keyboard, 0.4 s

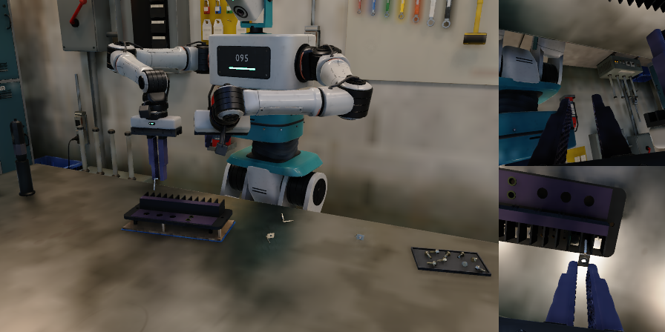R -251 378 1140, 0 100 0, -97 0 25, 12. L -92 278 1123, -19 53 82, -98 -5 -19, 28. Base. Camera 495, 0 29 96, 100 0 0

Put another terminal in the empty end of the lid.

R> a1 s1 x12 L> d2 r1 w1
